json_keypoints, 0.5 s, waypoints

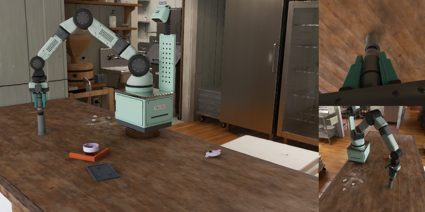R 423 -343 164, 0 -1 -100, -85 52 0, 31. Camera 1214 1442 597, -66 -71 -23, -74 68 1
{"arm": {"points": [423.1, -341.4, 284.4, 444.3, -355.9, 164.5, 400.9, -329.2, 164.4]}}

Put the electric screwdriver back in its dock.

{"arm": {"points": [423.2, -341.5, 277.5, 453.3, -361.5, 157.5, 392.0, -323.8, 157.5]}}
